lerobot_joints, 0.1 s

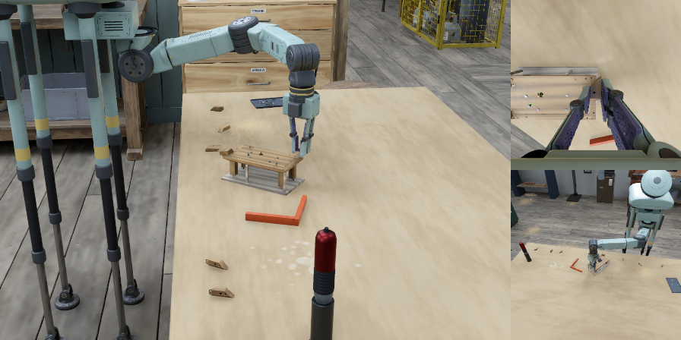R joints 10 107 97 67 72 91 -131, 679 -437 108, 0 0 -100, 82 -57 0, 17. Torso joints 581. Base. Camera 429 -2030 760, 7 91 -41, 100 -8 0
{"j1.pos": 10.0, "j2.pos": 106.6, "j3.pos": 96.6, "j4.pos": 67.1, "j5.pos": 72.1, "j6.pos": 90.6, "j7.pos": -131.3, "grip.pos": 14, "t1.pos": 581.4, "forward.pos": 0.0, "left.pos": 0.0, "turn_left.pos": 0.0}

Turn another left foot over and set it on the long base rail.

{"j1.pos": 9.8, "j2.pos": 106.4, "j3.pos": 96.7, "j4.pos": 67.6, "j5.pos": 72.3, "j6.pos": 90.2, "j7.pos": -131.5, "grip.pos": 0, "t1.pos": 581.3, "forward.pos": -0.1, "left.pos": -0.1, "turn_left.pos": 0.0}
